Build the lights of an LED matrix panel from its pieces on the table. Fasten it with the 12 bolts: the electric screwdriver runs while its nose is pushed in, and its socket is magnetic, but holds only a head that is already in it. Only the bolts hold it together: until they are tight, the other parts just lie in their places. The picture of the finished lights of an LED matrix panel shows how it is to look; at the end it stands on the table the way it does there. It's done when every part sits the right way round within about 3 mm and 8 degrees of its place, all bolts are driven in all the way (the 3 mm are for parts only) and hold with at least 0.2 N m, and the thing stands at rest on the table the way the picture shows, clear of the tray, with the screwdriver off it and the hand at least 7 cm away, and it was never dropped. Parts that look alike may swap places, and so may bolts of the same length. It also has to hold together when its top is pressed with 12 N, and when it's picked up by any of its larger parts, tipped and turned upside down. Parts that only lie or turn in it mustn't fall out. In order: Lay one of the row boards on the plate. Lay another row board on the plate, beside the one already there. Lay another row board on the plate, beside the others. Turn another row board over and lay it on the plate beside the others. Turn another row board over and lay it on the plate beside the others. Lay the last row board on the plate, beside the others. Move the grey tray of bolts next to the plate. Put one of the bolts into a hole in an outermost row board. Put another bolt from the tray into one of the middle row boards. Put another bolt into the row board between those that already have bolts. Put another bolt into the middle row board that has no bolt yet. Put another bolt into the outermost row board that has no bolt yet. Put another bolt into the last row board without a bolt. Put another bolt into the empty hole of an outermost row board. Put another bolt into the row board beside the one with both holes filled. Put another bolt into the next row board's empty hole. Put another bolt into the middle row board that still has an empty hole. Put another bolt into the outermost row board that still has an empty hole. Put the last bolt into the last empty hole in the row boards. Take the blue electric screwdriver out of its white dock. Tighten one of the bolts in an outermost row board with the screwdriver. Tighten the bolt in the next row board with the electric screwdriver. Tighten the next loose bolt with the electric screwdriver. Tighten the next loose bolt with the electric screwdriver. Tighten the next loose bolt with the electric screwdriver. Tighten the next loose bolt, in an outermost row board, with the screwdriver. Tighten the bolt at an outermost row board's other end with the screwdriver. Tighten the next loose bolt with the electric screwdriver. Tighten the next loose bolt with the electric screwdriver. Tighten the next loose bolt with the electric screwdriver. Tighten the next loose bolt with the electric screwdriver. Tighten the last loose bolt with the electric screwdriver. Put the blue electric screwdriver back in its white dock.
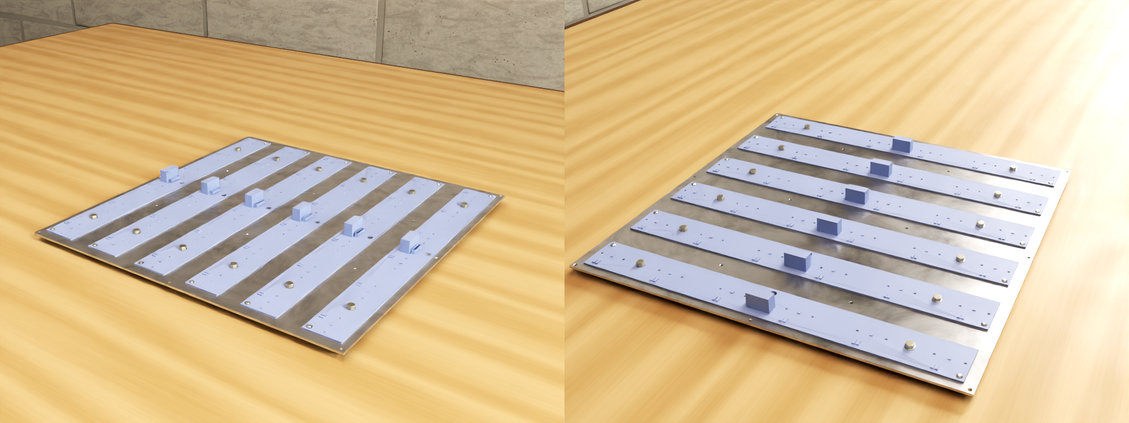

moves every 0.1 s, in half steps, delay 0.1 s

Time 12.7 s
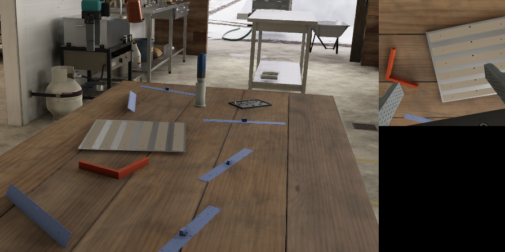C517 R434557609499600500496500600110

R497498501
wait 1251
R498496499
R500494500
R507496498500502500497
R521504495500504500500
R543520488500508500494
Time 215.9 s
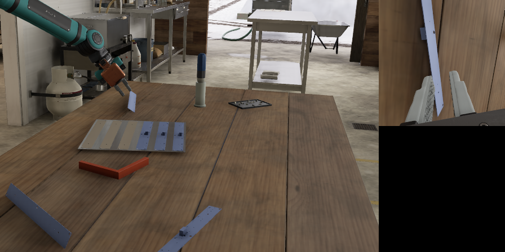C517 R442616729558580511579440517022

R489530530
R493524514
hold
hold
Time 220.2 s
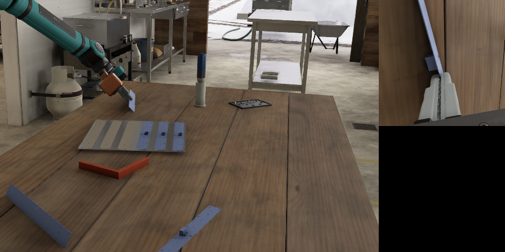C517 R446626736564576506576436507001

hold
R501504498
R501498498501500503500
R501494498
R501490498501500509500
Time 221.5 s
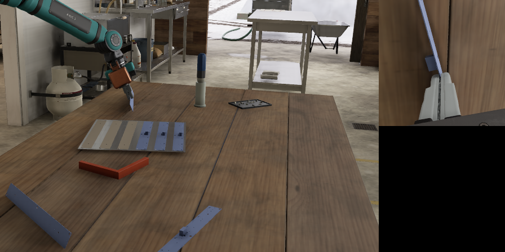C517 R446624736533594503594467509001

R497496501496500550500
R498498499496500550500
R498498499496500550500
R498500499496500550500
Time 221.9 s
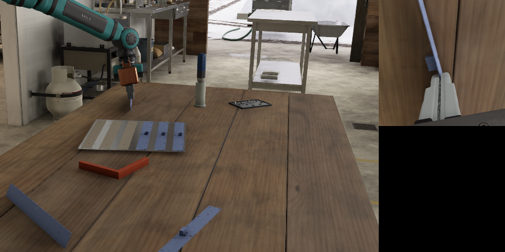C517 R445623736510600501599490509001

R498500499496500550500
R498500499496500545500
R496500499495500541500
R496500499497500531500
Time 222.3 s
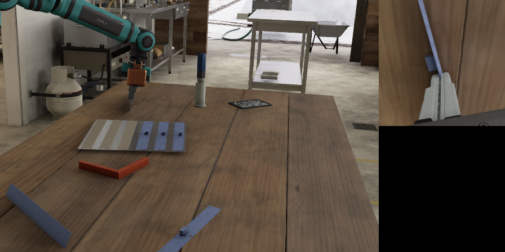C517 R445624736483598499598517509001

R498500499499500519514
R501500498501500509507
R503500499500500504508
R505504498
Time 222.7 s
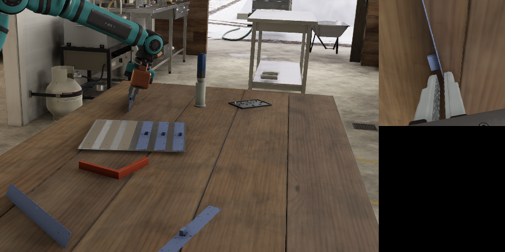C517 R445624736470595498595530509009

R509506499500500500519
R511510498
R511510498500500500503
R509506499
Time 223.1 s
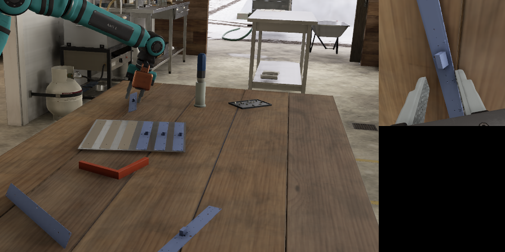C517 R447626736469595498595531509040

R506498500
R503480499
R501464498501498498500
R498462499501490496500
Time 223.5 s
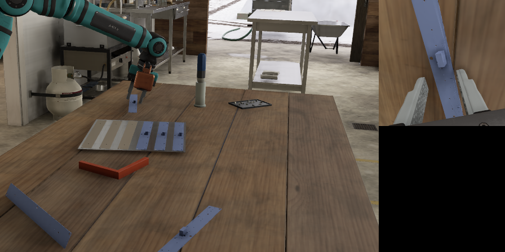C517 R448626737468595498594532509040

R498472499500482496500
R498484499500470494500
R500492500501462492500
R500494500503456491500
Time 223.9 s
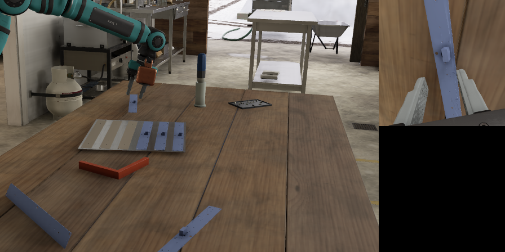C517 R448621737471596495594530516040

R499496502503454491500
R499498504503452491500
R498498506503452491500
R499498504505452491500
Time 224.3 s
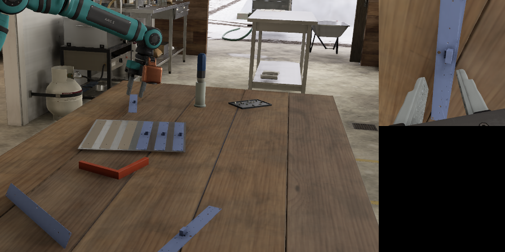C517 R448621737478597490587524543040

R499496504505452491500
R500496504507452492500
R499496504507452492500
R500496504507452492500
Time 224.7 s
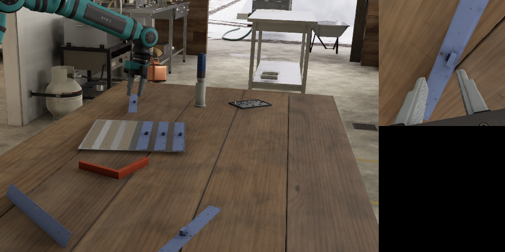C517 R448621738485598488573519566040

R500498506507452494500
R499498508508452495500
R500498506508452495500
R500496506508452495500
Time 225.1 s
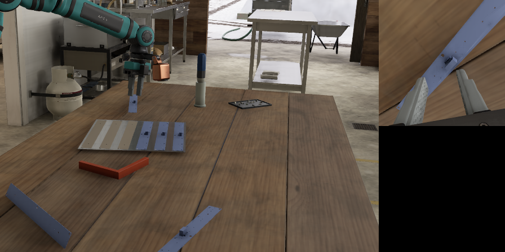C517 R449621739491599489555514582040

R500494506508452495500
R500496506510452495500
R498496506510452495500
R498496506511452498500
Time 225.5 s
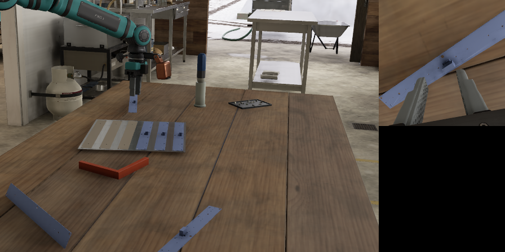C517 R449621741497600493528508596040

R498496506511452498500
R498498506509456499500
R496498505509462499500
R497500503506472500500
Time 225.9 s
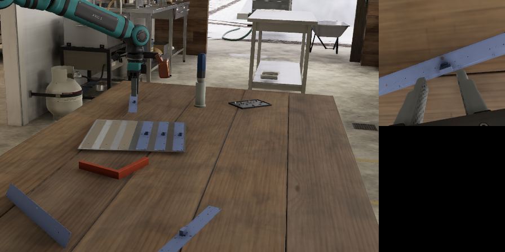C517 R449621742499600497505503600040

R497500501504482500500
hold
hold
R498498499
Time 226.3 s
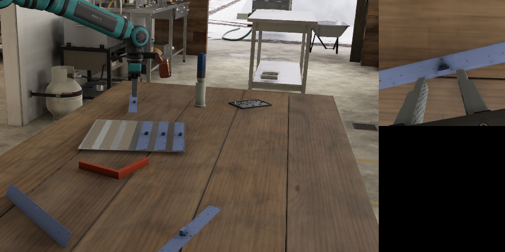C517 R449622742499600500492500600040

hold
hold
hold
hold
R499496497500498500500
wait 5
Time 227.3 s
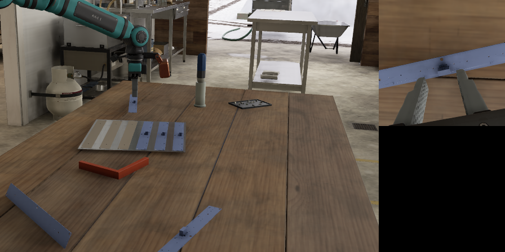C517 R449622742499600500491500600040

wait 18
R498498499
R498500499
R497502501500500500503
R497508501
R496514500502498501488
R496520500
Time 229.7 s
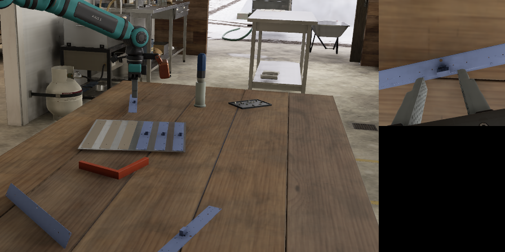C517 R448622743499600500491500600043

R497524501500500500485
R497524501500500500500
R499518502
R500510500
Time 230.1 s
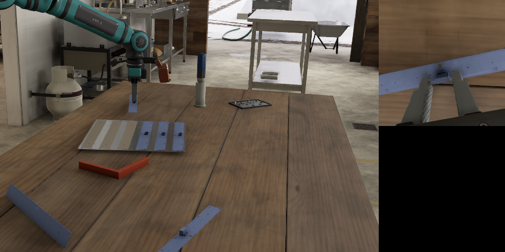C517 R448627743499600500490500600028

hold
R498500499
R498498499500500500472
hold
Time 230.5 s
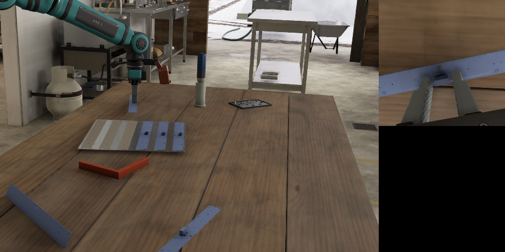C517 R448628743499600500490500600027

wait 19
R499496497
R499486497
R499472497
R497450497
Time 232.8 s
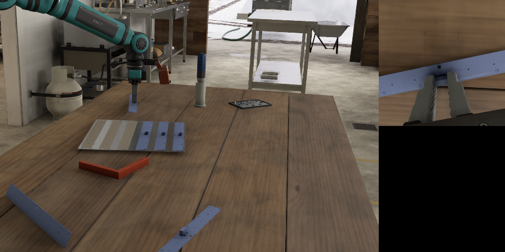C517 R448628743498600500490500599017

R498434493
R498440478
R499458457
R501476428500502500500
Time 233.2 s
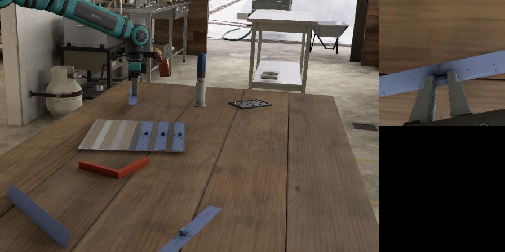C517 R448620742499600500490500599017

R505486401
R507490383500504500500
R509492373
R506496368498504499500
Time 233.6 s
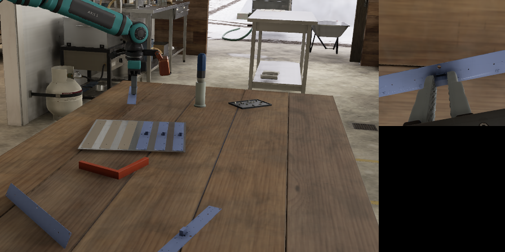C517 R449617729498600501491499600017

R505498365
R506502364498504499500
R507502362
R509502360
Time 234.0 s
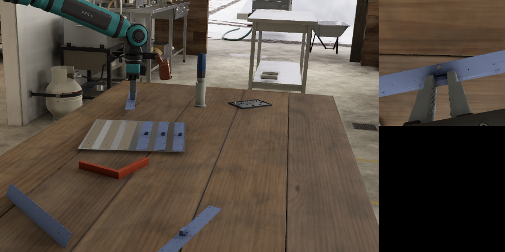C517 R450617710498600500493500600017

R510500359501502498500
R506500357501504498500
R504498356
R504496358498504499500
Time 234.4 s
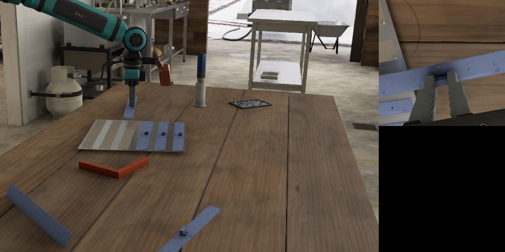C517 R452618685499600501495499600017

R509496362
R510496365498504499500
R507496366
R506494368498504499500
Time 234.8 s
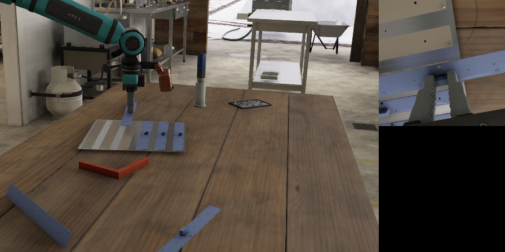C517 R454617663499600501497499600017

R507496372
R507506389
R507518413
R506530445
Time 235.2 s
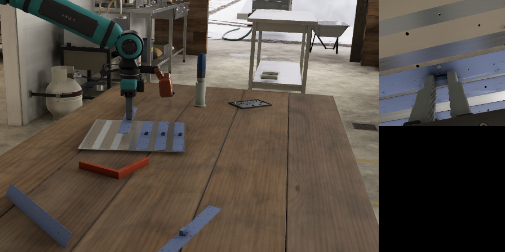C517 R455617642499600501498499600017

R505536470
R503532486
R500524494500502500500
hold
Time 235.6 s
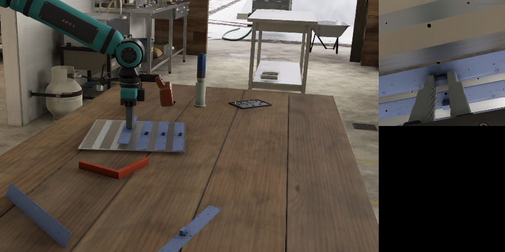C517 R456623635499600501498499600017

hold
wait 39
R500498500
R500500500
R500504500499498502500
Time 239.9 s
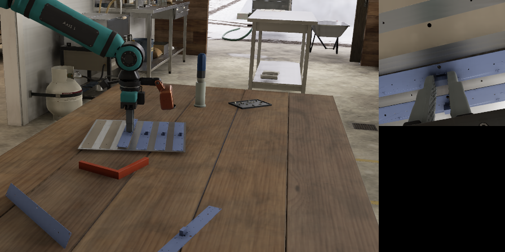C517 R456625635499600501499499600017

R500506500
R500506500
R500504500
R498502499
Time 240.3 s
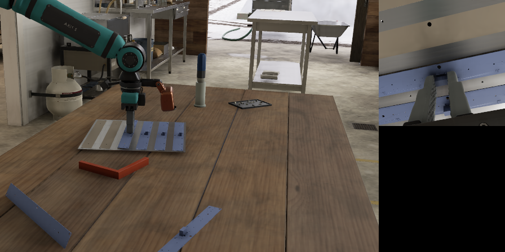C517 R457625635498600501499499600017

R497502501
R497504501
R497504501
hold
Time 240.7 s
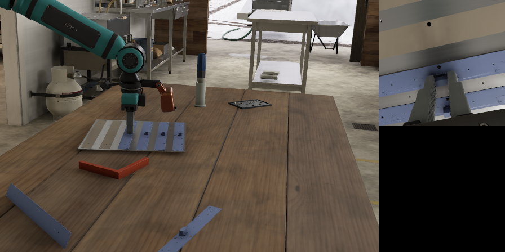C517 R457626635498600500498500600017

R496504500
hold
hold
hold
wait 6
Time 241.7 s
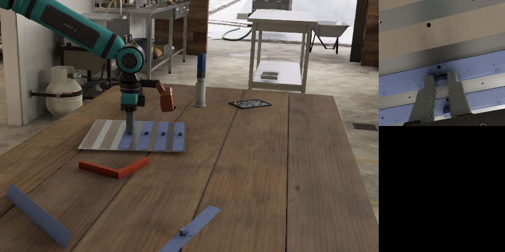C517 R456626635499600500499500600017

hold
hold
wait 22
R498502499
R498502499500500500515
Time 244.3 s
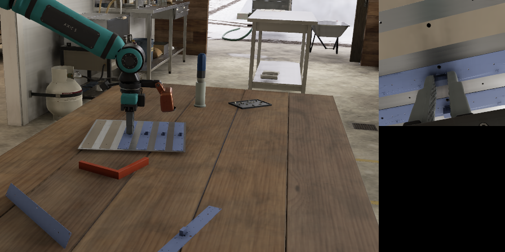C517 R456626635499600500499500600017

R500502500500500500509
R501500498500500500512
R498494499
R498482499
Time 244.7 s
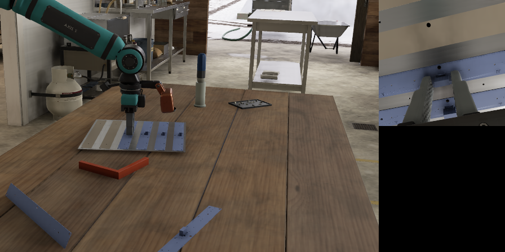C517 R456627635498600500499500600026

R498460499
R499446491498502499500
R496448475498504499500
R491462450496508500503
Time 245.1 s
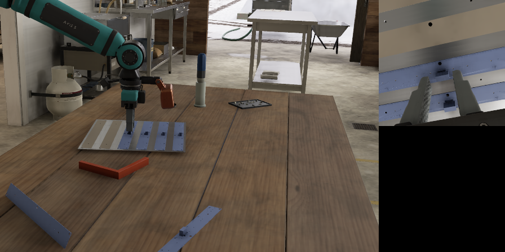C517 R457622635499600500499500600030

R484476417494514500500
R477486389489518500494
R474490369489522500500
R473494360489524502500
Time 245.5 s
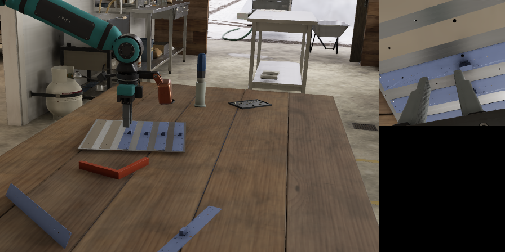C517 R455618624499600497505503600029

R475496356487524501500
R474498358487524501500
R474496358486524503500
R471494359488524504497
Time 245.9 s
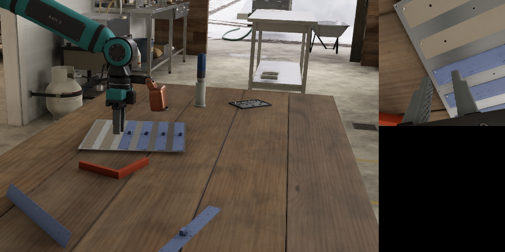C517 R451617601497600492518509598027

R473492355488524504507
R473490354486524503500
R476488352486524503500
R475488354487524506500
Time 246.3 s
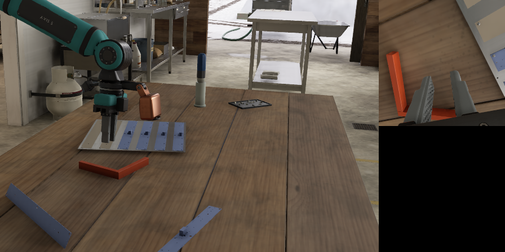C517 R447616578494599486531515594024

R475490356487524506500
R475492356487524506497
R472494357487524506507
R470492357487524506500
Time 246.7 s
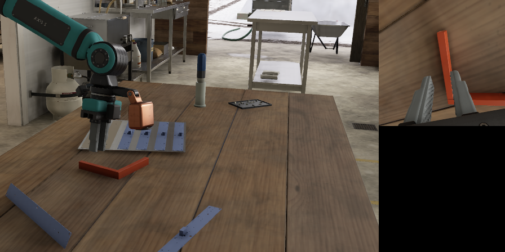C517 R444615554489598482543521588021

R468492356487524506500
R468492356489524507500
R469492358489524507500
R471492361488524508497
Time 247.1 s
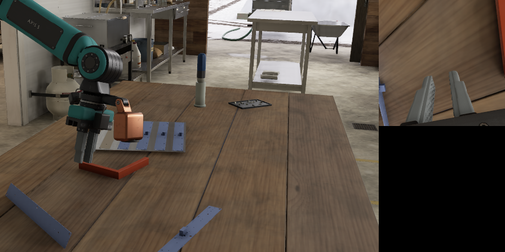C517 R439614531483596478554528579021

R472492362488524508500
R474492362488524508500
R473494366490524509500
R474502375491522507500
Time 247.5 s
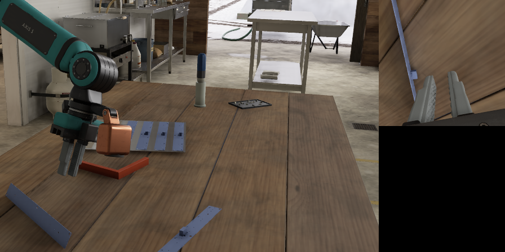C517 R435613511477594476562533571018

R475518395493518506500
R482530421494512504503
R490532453
R495524479497504503495
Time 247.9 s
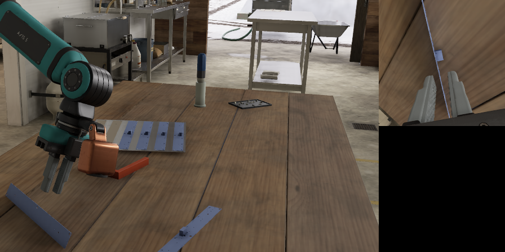C517 R431615490470592476569539561021

hold
hold
hold
hold
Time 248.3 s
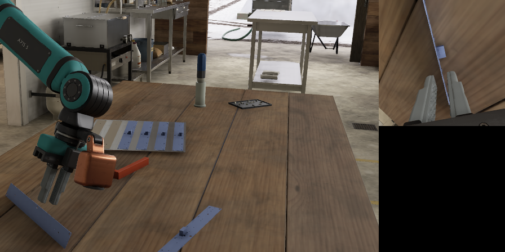C517 R431619488468591475569540560016

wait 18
R497498501
R496500500
R494506500499498497500
R489514500
R487520500
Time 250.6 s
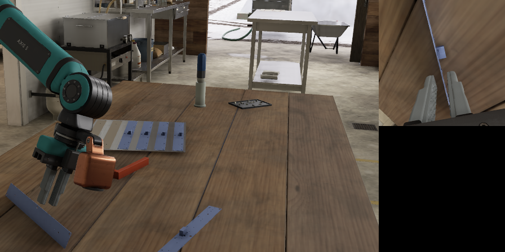C517 R430620487469591474569540560016

R485526499500498500500
R489524496
R491518497
hold
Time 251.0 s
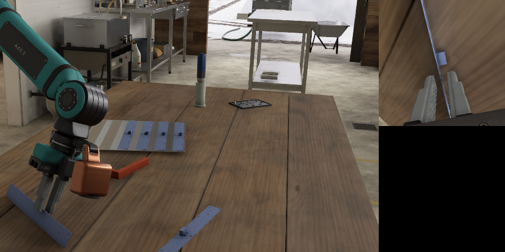C517 R429624487469592474569540560016

hold
hold
R497498501500500500494
hold
hold
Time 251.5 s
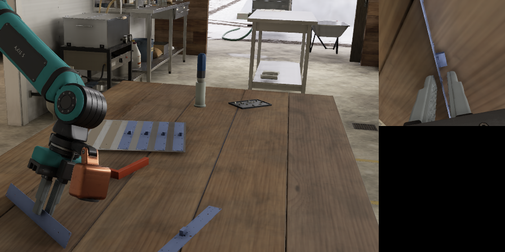C517 R428625487469592474569540560016

hold
R499496502500500500490
hold
R499498502
